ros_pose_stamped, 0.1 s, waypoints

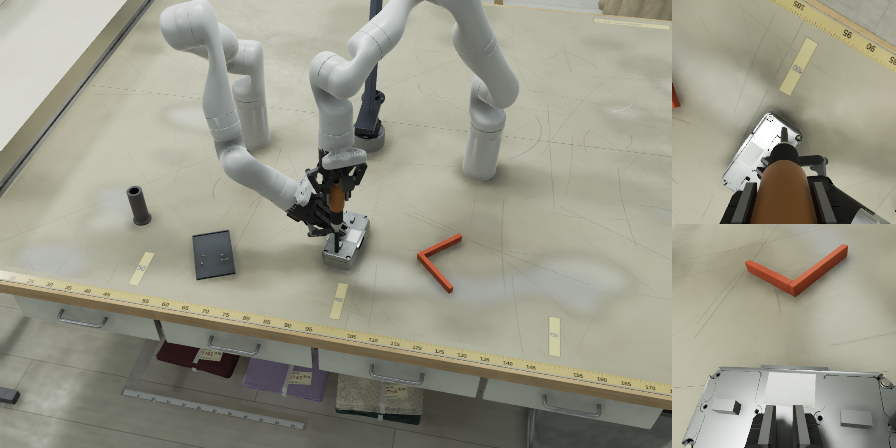R 420 -1 69, -13 73 -67, 98 0 -19, 12. L 489 13 251, 0 0 -100, 47 -88 0, 36. Camera 1592 259 1328, -68 -15 -72, -21 98 -1
right_pose: {position: {x: 0.4199, y: -0.0010, z: 0.0695}, orientation: {x: -0.672, y: -0.620, z: -0.218, w: 0.342}}
right_gripper: {position: 0.0118}
left_pose: {position: {x: 0.4886, y: 0.0132, z: 0.2513}, orientation: {x: 0.970, y: 0.242, z: 0.001, w: 0.001}}
left_gripper: {position: 0.0361}

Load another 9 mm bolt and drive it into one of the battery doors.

right_pose: {position: {x: 0.4165, y: -0.0034, z: 0.0581}, orientation: {x: -0.675, y: -0.620, z: -0.207, w: 0.342}}
right_gripper: {position: 0.0114}
left_pose: {position: {x: 0.4876, y: 0.0133, z: 0.2519}, orientation: {x: 0.971, y: 0.239, z: 0.003, w: 0.001}}
left_gripper: {position: 0.0005}
